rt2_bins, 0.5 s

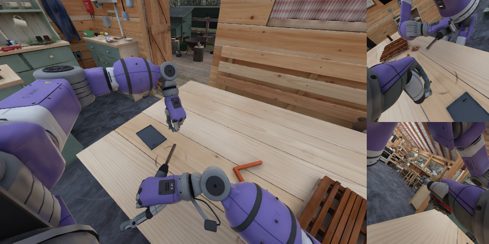R 174 200 91, -36 47 -81, -53 61 59, 0, tips 67 94 80, 21 33 68, 5 33 68, -11 32 65. L 432 300 122, -12 13 -98, 34 94 8, 0, tips 18 -41 106, 19 -53 108, 6 -45 63, -10 -43 56. Base. Head 36 43. Camera 169 48 503, 59 42 -69, 58 -81 0

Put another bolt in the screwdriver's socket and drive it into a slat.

0 128 128 128 128 127 128 255 128 128 128 128 128 128 128 128 128 128 128 128 137 107 144 144 119 197 254 128 128 128 128 128 128 128 128 128 128 128 128 128 128 128 128 128
